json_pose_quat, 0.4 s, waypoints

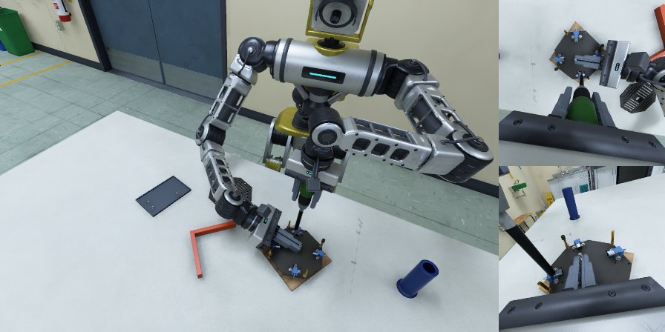R 465 45 36, 5 93 -37, 100 -5 1, 2. L 417 36 170, 2 -1 -100, -17 -99 0, 36. Base. Camera 856 24 658, -70 -21 -68, -32 95 4
{"right": {"position": [0.465, 0.045, 0.036], "rotation": [0.385, -0.598, -0.571, -0.410], "gripper": 0.002}, "left": {"position": [0.417, 0.036, 0.170], "rotation": [0.002, 0.996, -0.084, 0.009], "gripper": 0.036}, "base": [0.000, 0.000, 0.000]}

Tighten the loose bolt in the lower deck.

{"right": {"position": [0.464, 0.046, 0.032], "rotation": [0.381, -0.603, -0.573, -0.403], "gripper": 0.005}, "left": {"position": [0.415, 0.053, 0.165], "rotation": [0.001, 0.996, -0.085, 0.007], "gripper": 0.026}}
